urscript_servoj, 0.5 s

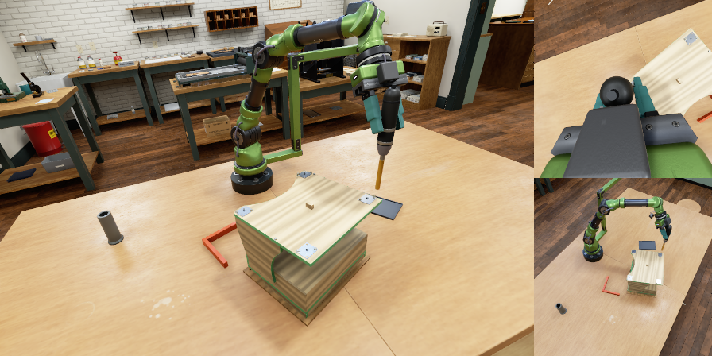R joints -28 22 -6 60 -38 83 8, 521 169 1133, 52 -7 -85, -13 -99 0, 36. Camera 957 -238 1350, -83 26 -50, 35 93 -9
servoj([-0.4915, 0.3920, -0.1076, 1.0524, -0.6627, 1.4495, 0.1453])
rq_move(157)

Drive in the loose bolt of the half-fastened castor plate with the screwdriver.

servoj([-0.4789, 0.3843, -0.1064, 1.0691, -0.6482, 1.4221, 0.1482])
rq_move(184)
